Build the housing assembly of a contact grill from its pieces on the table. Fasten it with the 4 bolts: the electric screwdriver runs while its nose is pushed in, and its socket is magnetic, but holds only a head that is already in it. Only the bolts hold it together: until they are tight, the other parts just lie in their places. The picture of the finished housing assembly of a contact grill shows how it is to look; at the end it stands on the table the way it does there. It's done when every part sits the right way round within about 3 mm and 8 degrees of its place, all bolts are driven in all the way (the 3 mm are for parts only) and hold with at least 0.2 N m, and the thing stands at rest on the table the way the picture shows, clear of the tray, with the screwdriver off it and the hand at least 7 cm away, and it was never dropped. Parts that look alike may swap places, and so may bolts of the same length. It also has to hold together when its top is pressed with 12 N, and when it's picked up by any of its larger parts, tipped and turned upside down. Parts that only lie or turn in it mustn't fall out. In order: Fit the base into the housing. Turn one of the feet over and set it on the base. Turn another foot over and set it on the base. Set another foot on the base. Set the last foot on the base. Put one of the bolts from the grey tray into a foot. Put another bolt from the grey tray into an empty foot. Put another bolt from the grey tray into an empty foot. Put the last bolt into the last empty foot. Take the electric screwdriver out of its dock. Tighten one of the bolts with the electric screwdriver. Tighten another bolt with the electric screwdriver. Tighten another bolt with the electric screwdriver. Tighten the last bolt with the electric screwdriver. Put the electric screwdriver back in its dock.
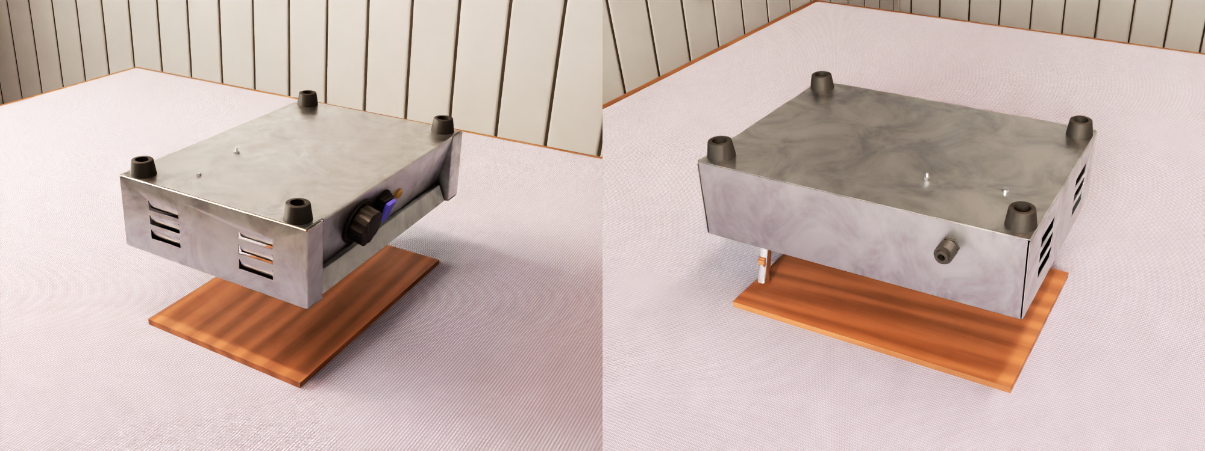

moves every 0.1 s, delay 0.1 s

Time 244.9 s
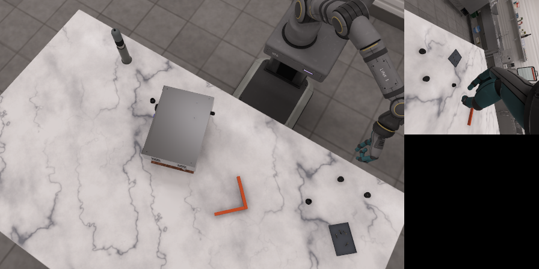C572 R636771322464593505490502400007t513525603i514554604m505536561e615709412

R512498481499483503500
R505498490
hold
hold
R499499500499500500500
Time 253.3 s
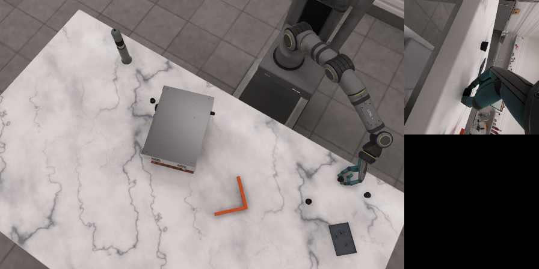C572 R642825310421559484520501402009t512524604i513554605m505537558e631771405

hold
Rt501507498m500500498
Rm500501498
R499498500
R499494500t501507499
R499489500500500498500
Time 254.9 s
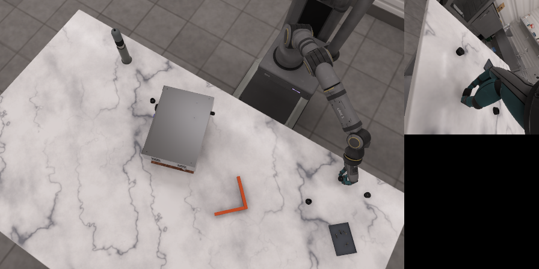C572 R642822310490600500521502402009t513524605i513554605m505538554e605760405

R493500499508500459500e447530493
R493501498508500459500
R492501498509500459500
R493501499509500459500
R494503499509500459500
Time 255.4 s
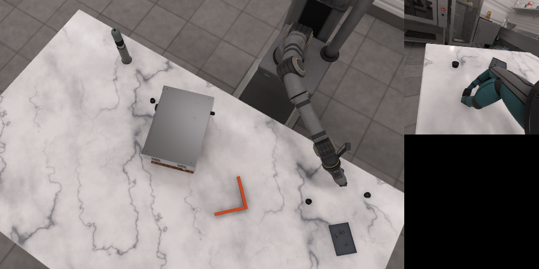C572 R641822310551585512521501402009t513524605i513554605m505538554e583773403

R494504499508500460500
R495506499506500468500
R496507500504500477500
R498507501503500487500
R498507501
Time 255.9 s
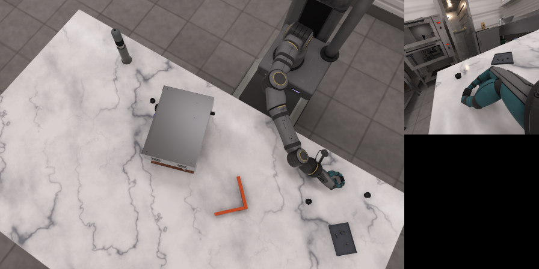C572 R640822309587546519521500402009t513524605i513554605m505538554e574794401

R497505500500500498500
R496503500
R496501500
hold
hold
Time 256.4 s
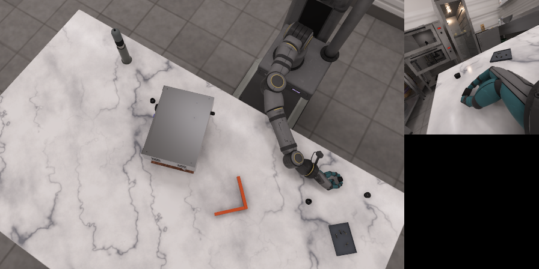C572 R639824309589541520521500402009t513524605i513554605m505538554e574798402

hold
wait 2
Rt500505499i501495499
Rt500501500i500499500
Rt500499500i500501500
Rt500499500i500501500
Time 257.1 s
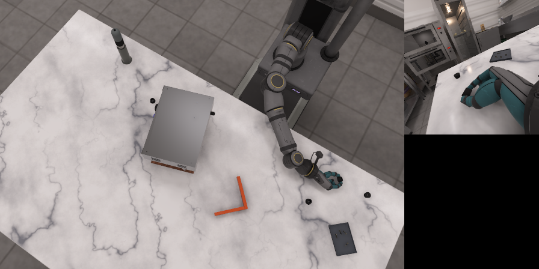C572 R639824309589541520521500402010t513524605i513555606m505538554e574798402

Rt500498500i500502500
Rt500497500i500502500
Rt500494500i500506500m500500502
Rt500493500i500507500m500499504
Rm500499506
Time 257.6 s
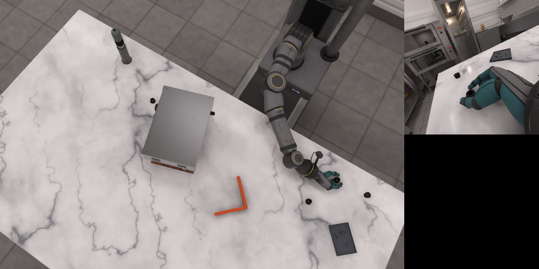C572 R639824309589541520521500402015t513520605i513558606m505538554e574798402

Rm500499506
hold
hold
Rm500500501
hold
Rm500500501
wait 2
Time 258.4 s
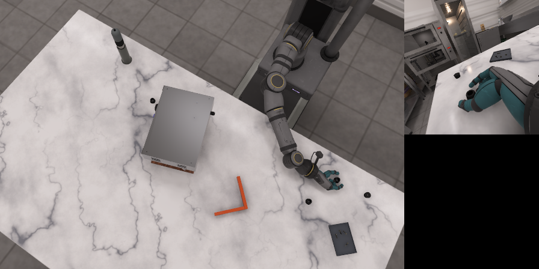C572 R639824309589541520521500402023t513515605i513564606m505536562e574798402

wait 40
R500497500
R500492500
R499487501499501503500
R498483502496504507500
R498483503492508513500t500501500i500499500
R498486504490512519500
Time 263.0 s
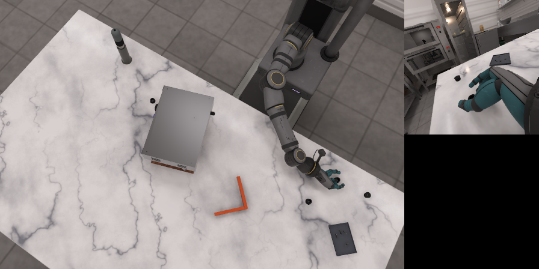C572 R639820309587546516519499402023t513515605i513564606m505536562e573794402

R498490504489514524500
R498492504491515528500
R498493504494514529500
R499493504497515530500
R498492503501515529500
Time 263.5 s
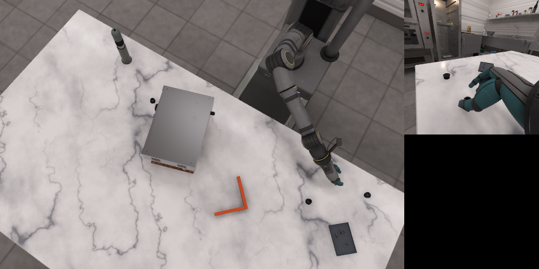C572 R638818310563577491500489401022t513515605i513563606m505536562e575768409

R498489502503515529500
R498488500507515528500
R499488500510516528500
R499491499512516526500
R499494500513514524500
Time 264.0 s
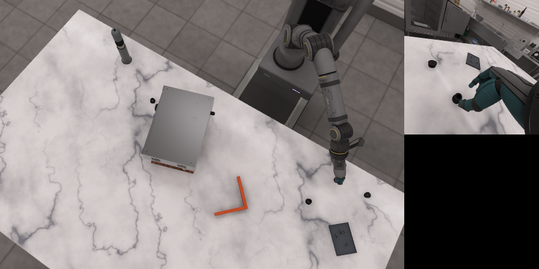C572 R636815310526596489483493402022t513515605i513563606m505536562e605750415

R499500500511511518500
R500505501508506511500
R500507501504503505500
hold
hold
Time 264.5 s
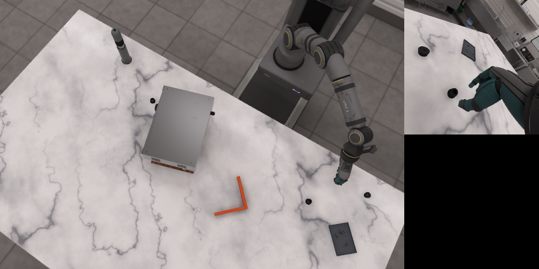C572 R634815311501600501469501405022t513515605i513563606m505536562e616755411

hold
hold
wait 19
R502503499
R506507497
R509512496
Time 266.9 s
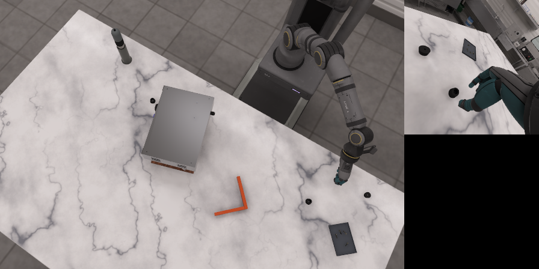C572 R635816311500600501469501405022t513515605i513563606m505536562e617756410

R509513496
R506514497
R503512498
R500511500
R499509500
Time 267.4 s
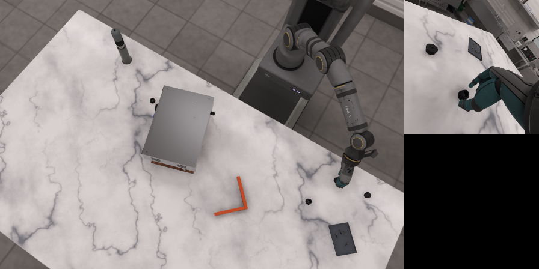C572 R638822309500600501469501405022t513515605i513563606m505536562e619760408

R499506500
R499503500
R499501501
hold
hold
hold
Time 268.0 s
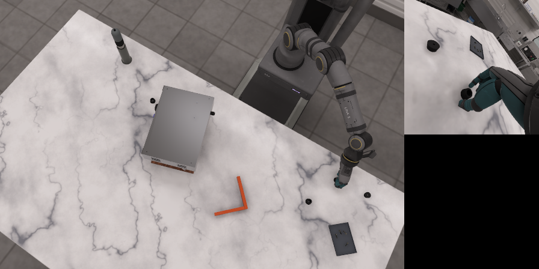C572 R638825309500600501469501405022t513515605i513563606m505536562e619760407

Rt500503500i500497500
Rt500506500i500494500
Ri500494500
Rt499505500i500494500
Rt499505500i500494500
Rt499505500i500494500
Rt500505500i500493500
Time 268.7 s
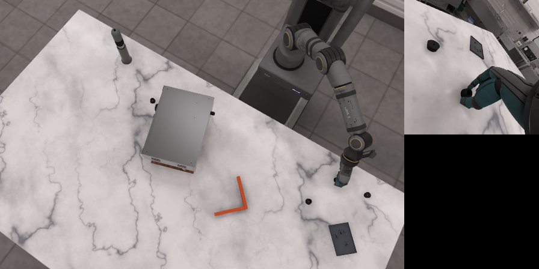C572 R638825309500600501469501405011t513522605i513555606m505536562e619760407

Rt500504499i500495499
Rt501507498i501491497m500500498
Rm500500497
Rt501511497i502489497
Ri502490498m500500497
Rm500500497
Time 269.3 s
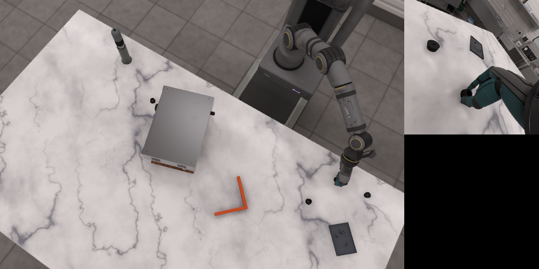C572 R638825309500600501469501405009t513523605i513553606m505536560e619760407

hold
Ri501490497m500500497
hold
Rm500500498
Rm500501498
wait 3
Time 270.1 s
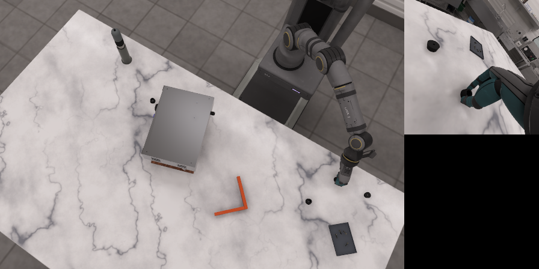C572 R638825309500600501469501405009t513523605i513553606m506538554e619760407

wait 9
Rt501510498
R499496500
R499491500
R493485504e492491504
R483480509
R470479516
R460480522
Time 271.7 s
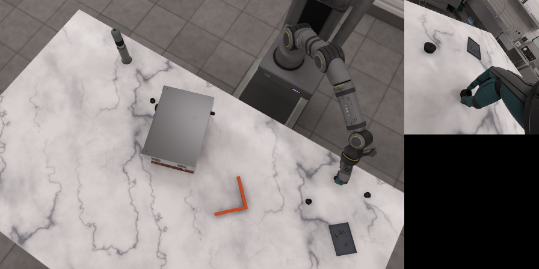C572 R636820310500600501469501405009t513523605i513553606m506538554e617757409

R453482527
R451482529
R451482529
R450482528
R450483528
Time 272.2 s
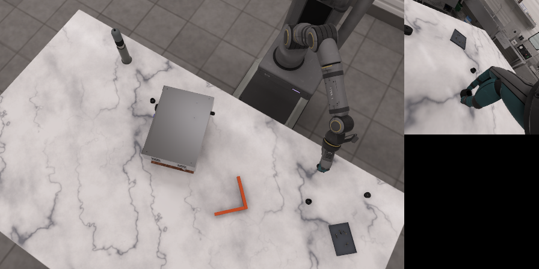C572 R616812322500600501469501405009t513523605i513553606m506538554e607744422

R451483528
R451483528
R451483528
R451483528
R451483528
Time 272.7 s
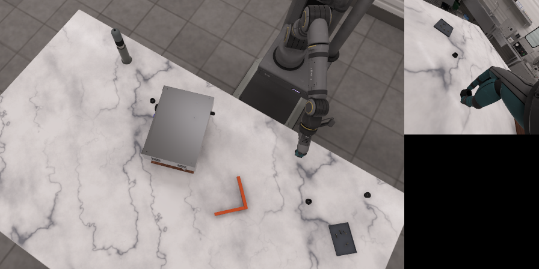C572 R594804335501600501469501405009t513523605i513552606m506538554e601737436

R450483528
R450483528
R451483528
R451483528
R451483528
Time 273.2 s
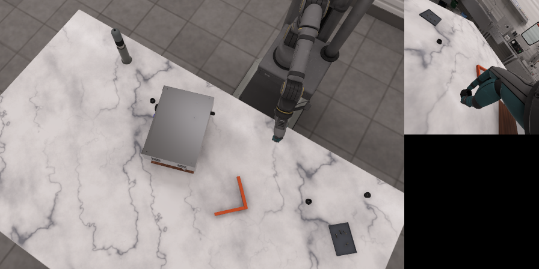C572 R571796347501600501469501405009t513523605i513552606m506538554e600734446

R451482527
R451482527
R450482527
R450483528
R450483528
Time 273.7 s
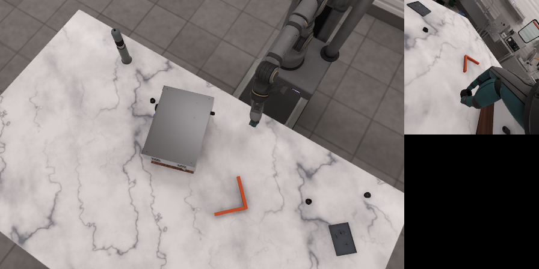C572 R549788360500600501469501405009t513523605i513552606m506538554e598733450

R451483527
R451483527
R451483527
R450483528
R452485527
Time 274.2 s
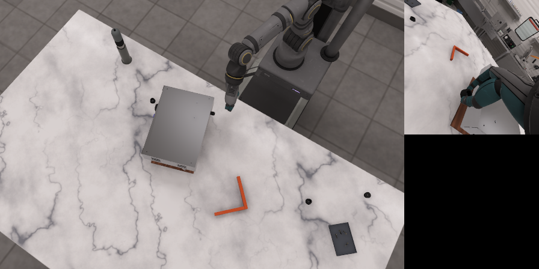C572 R527780373501600501469501405009t513523605i513552606m506538554e592735448

R457489525
R467495519
R481501511
R492504504
hold
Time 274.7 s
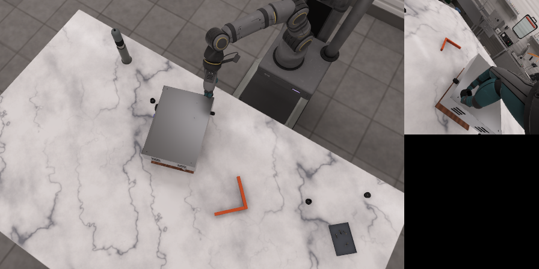C572 R509776383501600501469501405009t513524605i513552606m506538554e582738445

R499501500
hold
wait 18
R500501499
R499506497
R498512495
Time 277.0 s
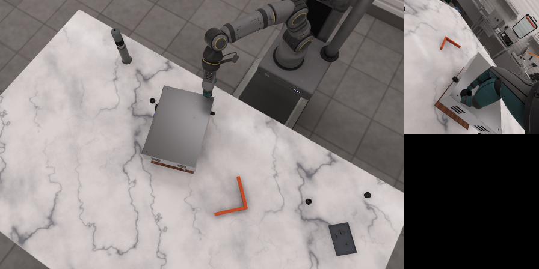C572 R509777383500600501469501405009t513524605i513552606m506538554e582738445

R498515495
R498514496
R499511498
R499508499
R500505500
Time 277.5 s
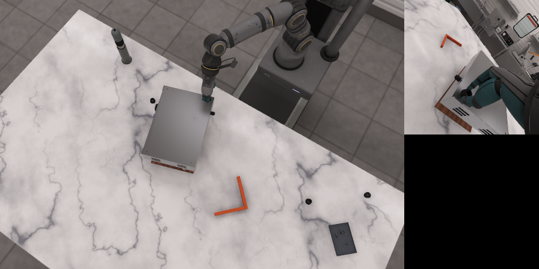C572 R508783381500600501469501405009t513524605i513552606m506538554e581739444

hold
hold
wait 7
Rt501507499i501493498
Rt500502500i500498500
Rt500499500i500501500
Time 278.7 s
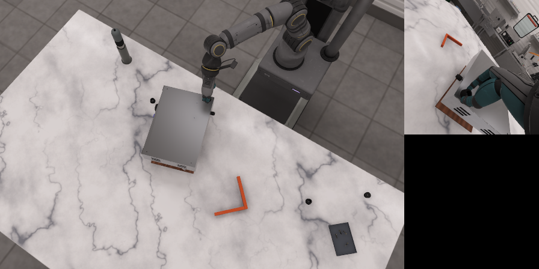C572 R508784381500600501469501405009t513523605i513552606m506538554e581739444

Rt500499500i500502500
Rt500498500
Rt500498500i500502500
Rt500495499i500507499m500500502
Rt500492499i500510499m500499504
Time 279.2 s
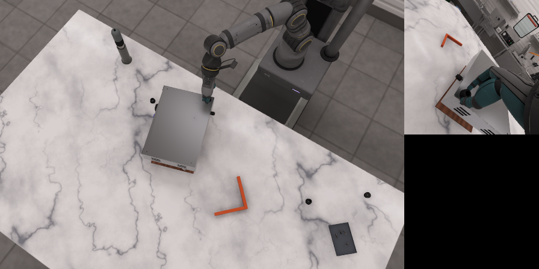C572 R508784381500600501469501405013t513521605i513555606m506538554e581739444

Rt500495499i500508499m500500505
Rm500500505
Ri500501500m500500504
hold
Rm500499502
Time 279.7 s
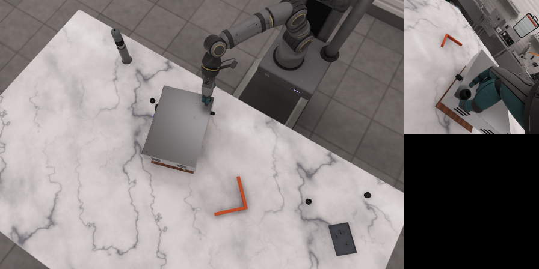C572 R508784381500600501469501405023t512515604i513564605m506537561e581739444

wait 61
R500497500
R500492500
R500489500
R500488500
R499492500
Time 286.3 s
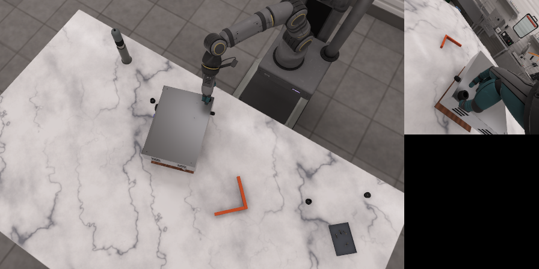C572 R508781381500600501469501405022t512515604i513564605m506536562e581739444

R499495500
hold
hold
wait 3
B500506500
B500519500
